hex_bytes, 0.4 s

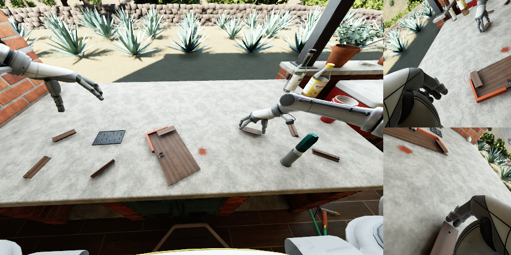R 345 532 497, -1 100 1, -93 -1 38, 104, tips 9 -10 133, 26 112 135, 6 113 135, -11 44 71. L -399 271 386, 0 100 0, -74 0 -67, 104, tips 9 10 133, 25 -112 135, 6 -113 135, -11 -113 132. Base. Camera 555, 0 72 69, 100 0 0

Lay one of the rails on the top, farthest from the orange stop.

800802841800800800000800800800800800800800800800800800800800800800800800800000800800800800800800800800800800800800800800800
